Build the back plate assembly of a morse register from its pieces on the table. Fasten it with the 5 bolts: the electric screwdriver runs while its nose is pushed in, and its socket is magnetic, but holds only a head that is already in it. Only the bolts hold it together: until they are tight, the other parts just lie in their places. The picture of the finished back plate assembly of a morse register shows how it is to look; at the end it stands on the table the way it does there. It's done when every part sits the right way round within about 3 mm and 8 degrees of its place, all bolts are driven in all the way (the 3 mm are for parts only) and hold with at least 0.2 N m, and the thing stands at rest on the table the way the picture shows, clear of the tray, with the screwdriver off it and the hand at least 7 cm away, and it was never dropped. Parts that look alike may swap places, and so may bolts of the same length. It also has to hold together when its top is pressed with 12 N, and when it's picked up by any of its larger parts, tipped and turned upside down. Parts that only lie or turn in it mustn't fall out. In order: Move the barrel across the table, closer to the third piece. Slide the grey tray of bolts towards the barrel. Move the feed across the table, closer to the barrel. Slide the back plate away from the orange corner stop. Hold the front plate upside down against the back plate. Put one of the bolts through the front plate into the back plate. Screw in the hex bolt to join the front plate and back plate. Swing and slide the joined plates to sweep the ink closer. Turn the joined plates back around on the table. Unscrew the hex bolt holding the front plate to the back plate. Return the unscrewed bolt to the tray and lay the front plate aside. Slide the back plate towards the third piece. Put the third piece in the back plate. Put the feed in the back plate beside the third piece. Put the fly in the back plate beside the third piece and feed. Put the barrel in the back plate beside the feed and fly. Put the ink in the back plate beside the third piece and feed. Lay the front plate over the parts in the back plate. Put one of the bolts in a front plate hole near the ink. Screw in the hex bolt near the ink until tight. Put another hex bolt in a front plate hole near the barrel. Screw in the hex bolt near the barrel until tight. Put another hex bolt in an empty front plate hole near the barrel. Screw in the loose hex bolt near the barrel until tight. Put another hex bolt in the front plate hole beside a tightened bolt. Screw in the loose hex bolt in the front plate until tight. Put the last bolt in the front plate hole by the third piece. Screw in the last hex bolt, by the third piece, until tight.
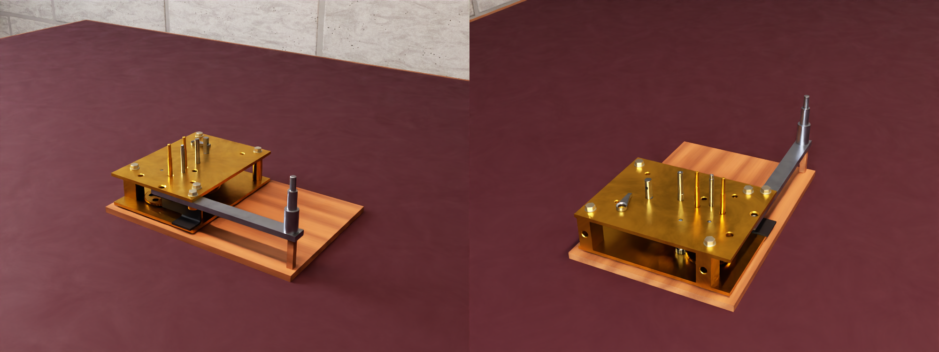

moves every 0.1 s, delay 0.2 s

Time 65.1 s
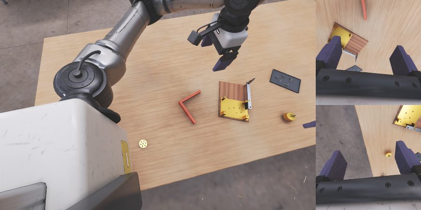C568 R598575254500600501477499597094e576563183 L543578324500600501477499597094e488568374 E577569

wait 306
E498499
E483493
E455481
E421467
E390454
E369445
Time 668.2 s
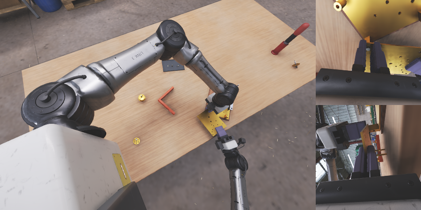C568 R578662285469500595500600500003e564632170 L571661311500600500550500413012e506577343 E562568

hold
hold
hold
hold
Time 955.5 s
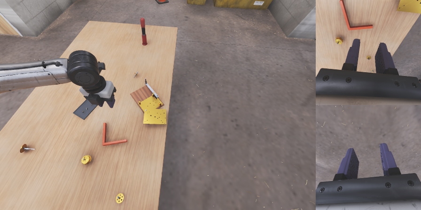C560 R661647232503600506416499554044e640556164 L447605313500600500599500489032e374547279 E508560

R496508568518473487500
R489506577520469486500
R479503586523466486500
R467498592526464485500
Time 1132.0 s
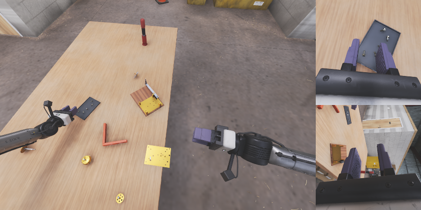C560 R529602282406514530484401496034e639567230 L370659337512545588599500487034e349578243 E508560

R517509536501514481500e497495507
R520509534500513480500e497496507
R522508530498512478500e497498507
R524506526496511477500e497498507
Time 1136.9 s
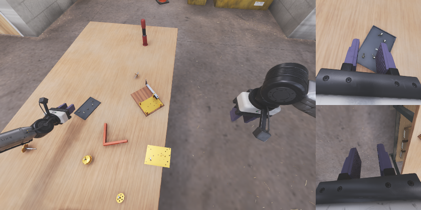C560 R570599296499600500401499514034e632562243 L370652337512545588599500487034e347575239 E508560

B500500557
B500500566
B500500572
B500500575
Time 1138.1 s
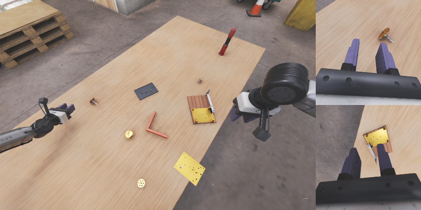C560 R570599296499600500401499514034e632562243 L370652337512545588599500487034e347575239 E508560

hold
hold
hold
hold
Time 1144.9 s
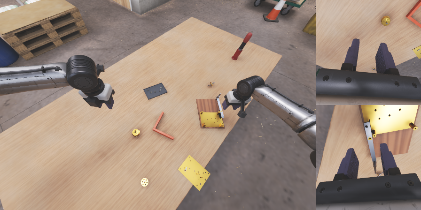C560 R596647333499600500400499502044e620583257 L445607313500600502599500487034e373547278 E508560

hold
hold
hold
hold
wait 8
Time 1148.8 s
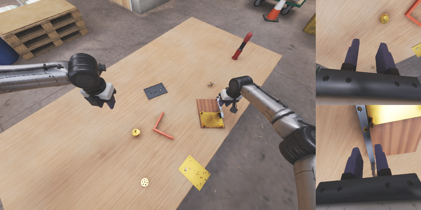C560 R596659345499600500400499501026e607590267 L446607313500600501599500487034e373547279 E508560

R500516500
R500516500
R500514500
R500508500
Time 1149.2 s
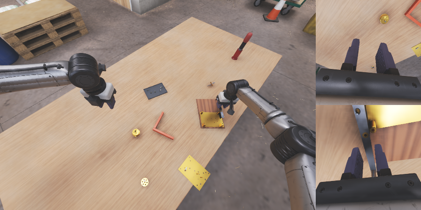C560 R596666345499600500400499501026e603593268 L446607313500600501599500487034e373547279 E508560

R500503499
hold
hold
hold
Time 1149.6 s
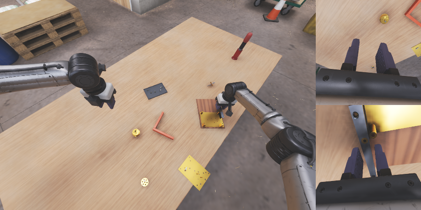C560 R596669345499600500400499501026e602596269 L446607313500600501599500487034e373547279 E508560

R500500501500500500474
hold
R500499500
hold
hold
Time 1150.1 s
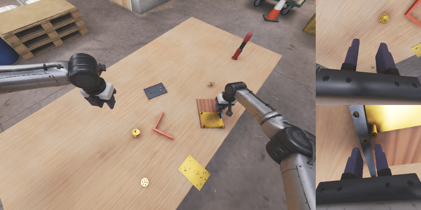C560 R596669345499600500400499501026e602596269 L446607313500600501599500487034e373547279 E508560

hold
hold
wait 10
R498500498
R492501494
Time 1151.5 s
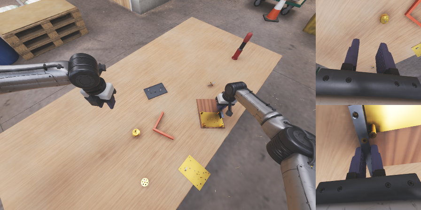C560 R596668345499600500400499501014e602595268 L446607313500600501599500487034e373547279 E508560

R484501489e511496494
R478501486
R475500484
R475500484
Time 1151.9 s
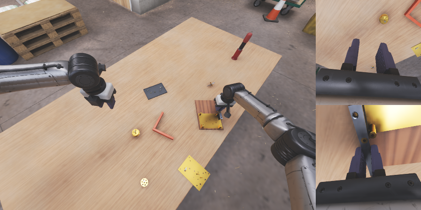C560 R592668342500600500400500501014e604595267 L446606313500600501599500487034e373547279 E508560

R477499485 L500500500
R478499486
R478499486
R478499485
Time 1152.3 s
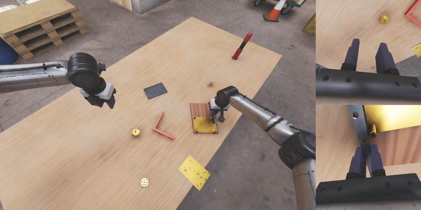C560 R582668336500600501400500501014e608594264 L446606313500600501599500487034e373547279 E508560

R480499486
R484500489
R488500493
hold
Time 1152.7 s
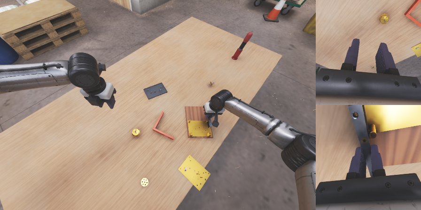C560 R573668330500600501400500501014e610594263 L446606313500600501599500487034e373547279 E508560

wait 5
R499500500500500501515
R499500500500500501512
hold
hold
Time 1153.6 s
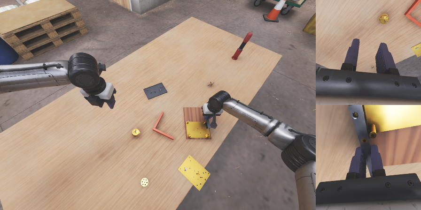C560 R572668329500600501400500501014e610595262 L446606313500600501599500487034e373547279 E508560

R500500500
hold
R501499500
R501492500
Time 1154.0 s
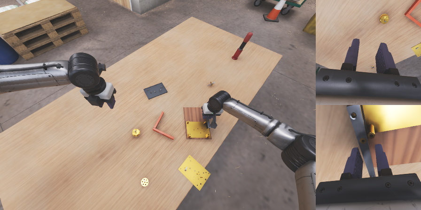C560 R571668329499600501400499501026e610595262 L446606313500600501599500487034e373547279 E508560

R501484500
R500478500e505486500
R500476498500500500518
R501477492
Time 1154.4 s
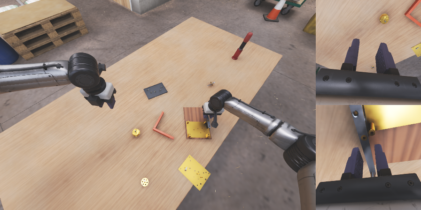C560 R571665329499600501400499501026e612593262 L446606313500600501599500487034e373547279 E508560

R501478485
R500478478
R499478476
R499483479
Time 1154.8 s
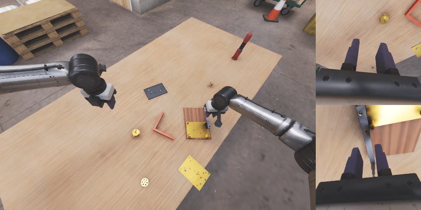C560 R572656325499600501400499501031e616588260 L446607313500600501599500487034e373547279 E508560

R499489485
R500494492
hold
R500500500
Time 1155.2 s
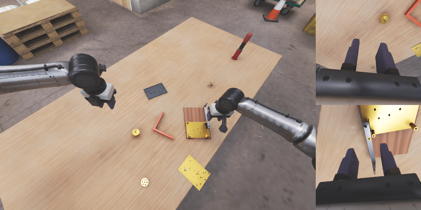C560 R571648317499600501400499501044e622585254 L446607313500600501599500487034e373547279 E508560

hold
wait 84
R500500500500500500490
R495500496
R488500490499500500500
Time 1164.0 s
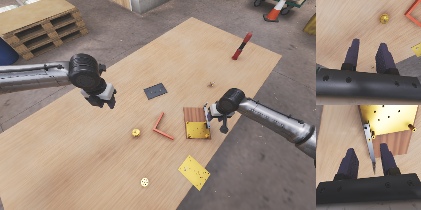C560 R571648316499600501400499501044e622585254 L446607313500600501599500487034e373547279 E508560

R477500482498499500500e498499503
R467499474497499501500
R461499470497500501500
R459500468496500501500
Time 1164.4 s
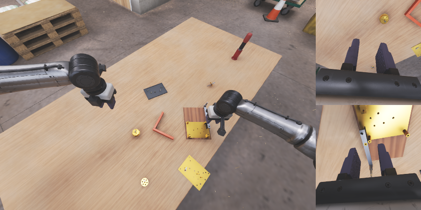C560 R566647312499600499400499501034e622585255 L446607313500600501599500487034e373547279 E508560

R458500467496499502500
R457499468496499502500
R458499467496500501500e484506515
R458499467497500501500
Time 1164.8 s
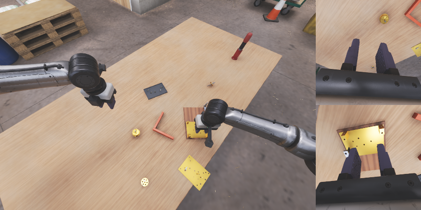C560 R549647299497600494400497500034e618587258 L446607313500600501599500487034e373547279 E508560

R457499467497499502500
R456500466496499502500
R457500467496499501500
R457500468496500501500
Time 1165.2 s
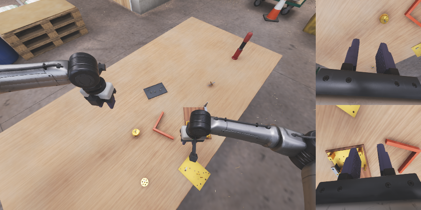C560 R531646284495599490400495500034e610590264 L446606313500600501599500487034e373547279 E508560

R457501469496500502500
R457502468497499502500
R457501466497499502500e460514514
R457500466496499501500
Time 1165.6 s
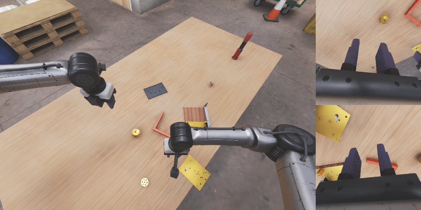C560 R512646270494599484400494499034e597597271 L446606313500600501599500487034e373547279 E508560

R459502468496500501500
R461506471497500501500
R468514477
R477524484499500501500
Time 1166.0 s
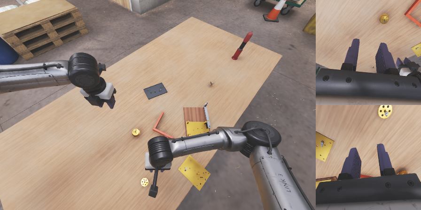C560 R494647256493598479400492499034e579603277 L446606313500600501599500487034e373547279 E508560

R486527490
R492522493
R496513496
R498506499
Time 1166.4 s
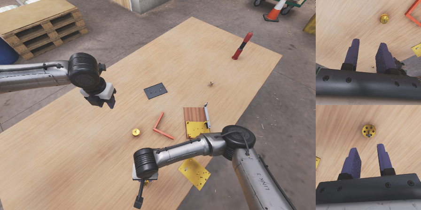C560 R483655248492597477400491499034e567611275 L446606313500600501599500487034e373547279 E508560

hold
hold
hold
hold
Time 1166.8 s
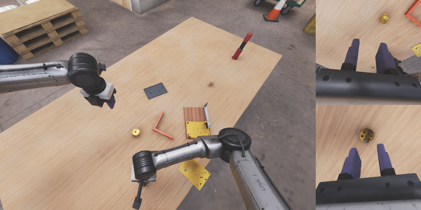C560 R482659247491597477400491499034e566614274 L446606313500600501599500487034e373547279 E508560

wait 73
R500500500500498500500
R500499499500491502500
R500499499501483504500
R501500499502471506500
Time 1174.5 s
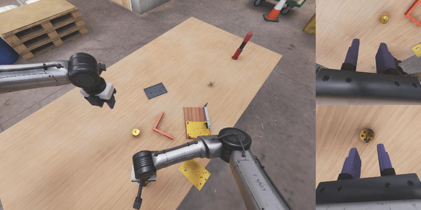C560 R482659247492597477401491496034e566613274 L446606313500600501599500487034e373547279 E508560

R501500499502461508500e496484509
R500500499502456510500
R500499500503453511500
R501500500503452511500
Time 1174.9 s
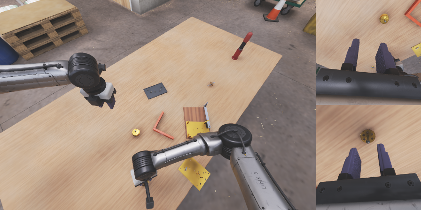C560 R483659247493597476414482452034e565610277 L446606313500600501599500487034e373547279 E508560

R501500500503452511500
R500500500503452512500
R500499500503451512500
R500500500503451512500e495484507
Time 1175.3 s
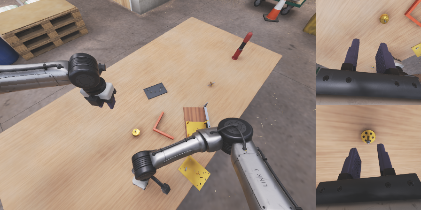C560 R483659246494597476470475408034e564604280 L446606313500600501599500487034e373547279 E508560

R500500500503452512500
R500500500503455511500
R500500500503460510500
R500500500502469507500
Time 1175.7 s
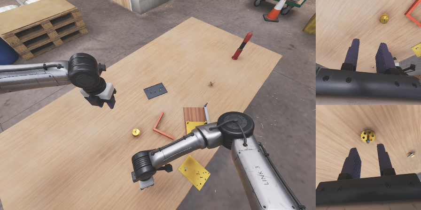C560 R483659247494597476542480411034e562597283 L446606313500600501599500487034e373547279 E508560

R500500500501479505500
R500500500500489502500
hold
R500500500500500500500
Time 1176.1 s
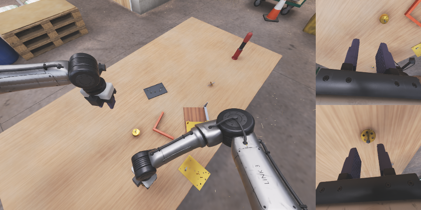C560 R483659247494597476576488436034e560594284 L446606313500600501599500487034e373547279 E508560

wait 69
R500500500500500500483
R499504497
R497509493
R495514491
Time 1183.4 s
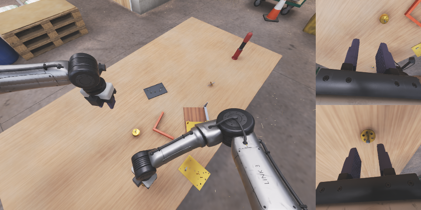C560 R483659247495597476576488436034e560594284 L446606313500600501599500487034e373547279 E508560

R495515491
R497513493501500500500
R498511495
R499510497
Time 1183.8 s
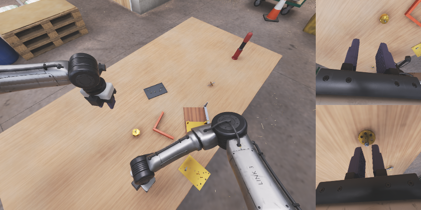C560 R482665243495597476576488436017e558598283 L446606313500600501599500487034e373547279 E508560

R499510498
R499507499
hold
hold
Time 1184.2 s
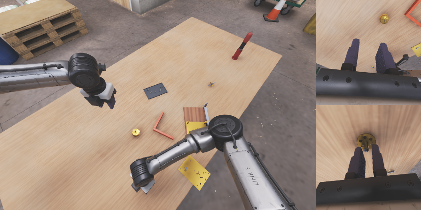C560 R481669242495597476576488436017e556601282 L446606313500600501599500487034e373547279 E508560

R501500500500500500483
hold
hold
hold
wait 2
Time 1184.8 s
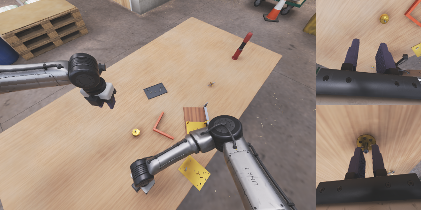C560 R481670242495597476576489436015e556602281 L446606313500600501599500487034e373547279 E508560

hold
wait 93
R501496501500501500500
R502488502500502500500
R504477504500504500500
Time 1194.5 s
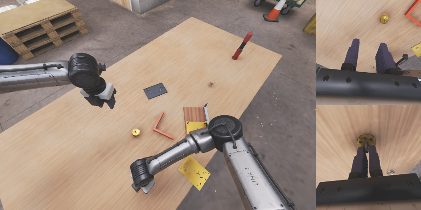C560 R481670242495597476576488436008e556602281 L446606313500600501599500487034e373547279 E508560

R506466506501507500500
R512462509501510500500e517474507
R520469515501515499500
R529479522502520498500
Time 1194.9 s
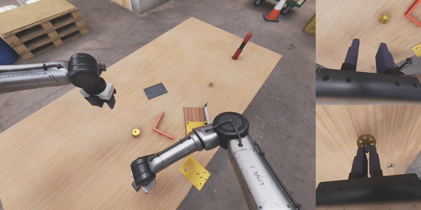C560 R483660243493597477572489431008e560597283 L446606313500600501599500487034e373547279 E508560

R536490528502525498500
R540498532503527498500
R543501532503528497500
R543500533502528497500
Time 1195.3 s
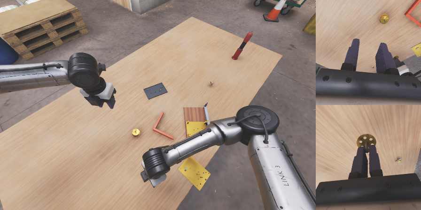C560 R494650252489598483550490414008e575588283 L446606313500600501599500487034e373547279 E508560

R544499533502528497500
R545499533502528497500
R545499532502528497500
R544499532501528496500
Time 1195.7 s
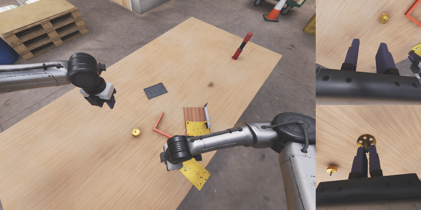C560 R512650266487599491510492401008e597585275 L446606313500600501599500487034e373547279 E508560

R543500532501528496500e528490480
R542500532501528496500
R543500532500528496500
R544500532500528497500
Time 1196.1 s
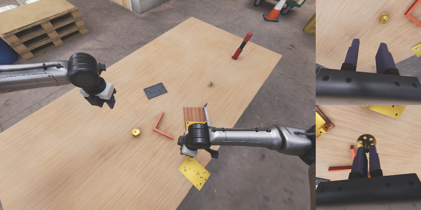C560 R531650280490599497468494405008e612581265 L446606313500600501599500487034e373547279 E508560

R544500533500528497500
R542500531499527496500
R539500529499526496500e507494492
R533500524499522497500
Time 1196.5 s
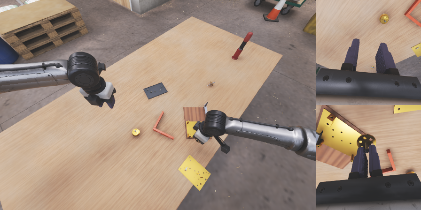C560 R550649294494600500432496427008e621579257 L446606313500600501599500487034e373547279 E508560

R525500517500516498500
R515501510500509499500
R506500504500504499500
R501500501
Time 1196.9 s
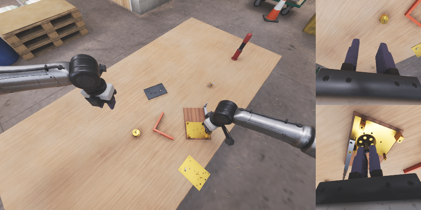C560 R564651304499600500412499452008e623579254 L446607313500600501599500487034e373548279 E508560

hold
hold
hold
hold
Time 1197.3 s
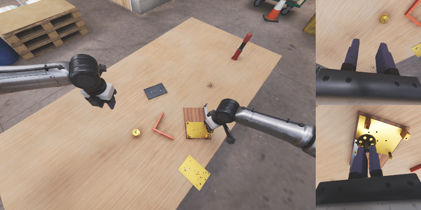C560 R566651305500600500410500456008e623579254 L446607313500600501599500487034e373547279 E508560

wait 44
R499503503499500501500
R496508507498500502500
R495512509497500503500
R494514509497500502500
